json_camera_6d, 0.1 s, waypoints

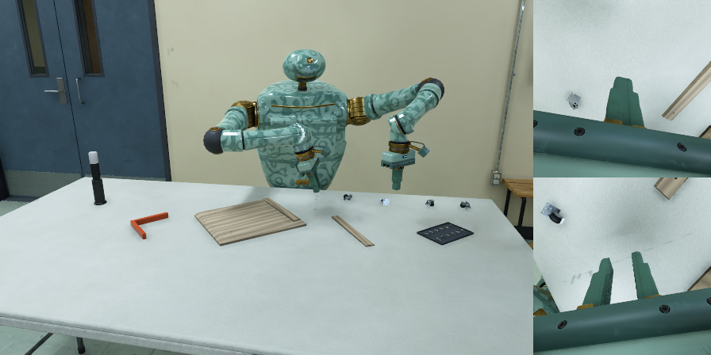R 185 35 1499, 35 88 33, -33 45 -83, 25. L 436 29 1375, 2 95 30, -85 17 -49, 0. Base. Camera 578, -2 -95 -30
{"right": {"position": [0.185, 0.035, 1.499], "rotation": [0.879, -0.181, -0.442, -0.326, 0.448, -0.833], "gripper": 0.025}, "left": {"position": [0.436, 0.029, 1.375], "rotation": [0.521, 0.242, -0.819, -0.853, 0.172, -0.492], "gripper": 0.000}, "base": [0.000, 0.000, 0.000]}

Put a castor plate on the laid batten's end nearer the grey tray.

{"right": {"position": [0.244, 0.025, 1.547], "rotation": [0.859, -0.487, -0.156, 0.048, 0.380, -0.924], "gripper": 0.025}, "left": {"position": [0.436, 0.029, 1.375], "rotation": [0.521, 0.241, -0.819, -0.853, 0.172, -0.493], "gripper": 0.000}, "base": [0.000, 0.001, 0.000]}
